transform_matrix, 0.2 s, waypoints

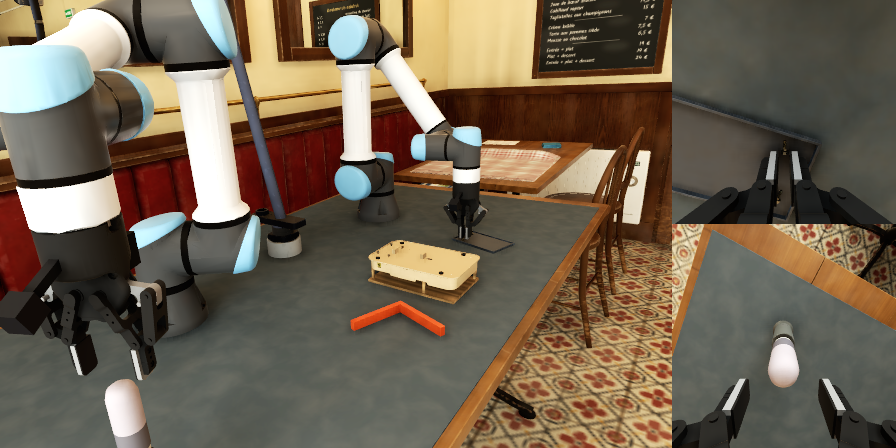R 473 -719 994, -1 1 -100, -89 -45 1, 61. L 418 333 792, 0 0 -100, -100 -2 0, 10. Camera 913 -887 1257, -59 74 -32, 79 61 -6
right matrix: 0.450 -0.893 -0.012 0.473 -0.893 -0.450 0.007 -0.719 -0.011 0.007 -1.000 0.994; gripper: 0.061
left matrix: 0.018 -1.000 0.004 0.418 -1.000 -0.018 -0.002 0.333 0.002 -0.004 -1.000 0.792; gripper: 0.010

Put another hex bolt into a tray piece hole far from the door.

right matrix: 0.450 -0.893 -0.012 0.473 -0.893 -0.450 0.007 -0.719 -0.012 0.007 -1.000 0.994
left matrix: 0.018 -1.000 0.003 0.418 -1.000 -0.018 -0.001 0.333 0.001 -0.003 -1.000 0.788
